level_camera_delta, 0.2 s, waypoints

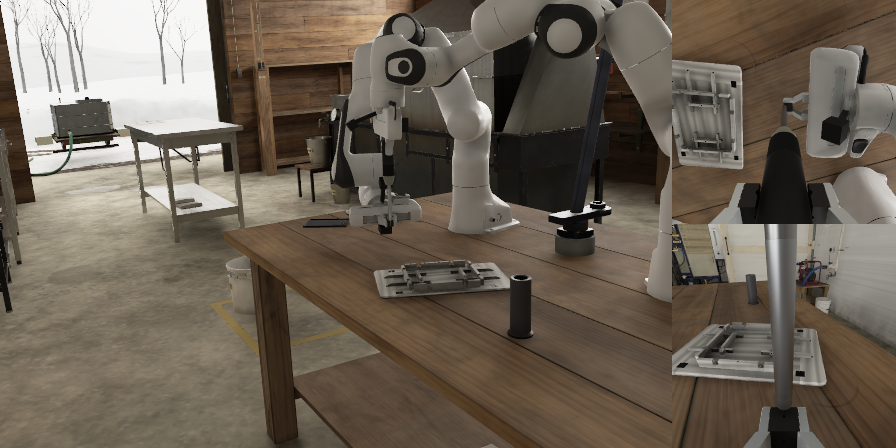R 118 423 1684, 13 14 -98, -99 0 -13, 0. L 119 223 1673, -5 100 -1, -12 1 99, 31. Camera 523, -2 24 97, 100 6 0

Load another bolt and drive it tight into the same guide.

R500498500500500500500 L500497499501500499469
